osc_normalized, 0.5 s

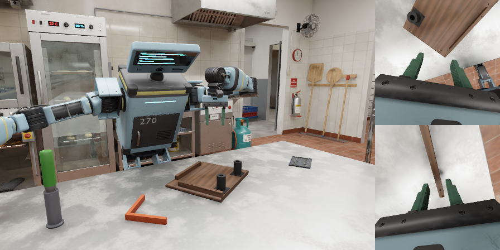R 427 -739 49, -1 0 -100, -29 -96 0, 35. L 458 147 234, 0 0 -100, -58 -82 0, 58. Base. Camera 1322 -444 421, -87 45 -19, 46 89 -1

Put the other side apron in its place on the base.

[-0.005, 0.001, -0.178, 0.000, 0.000, 0.006, 0.36, 0.000, 0.000, 0.000, 0.000, 0.000, 0.000, -0.06, 0.000, 0.000, 0.000]
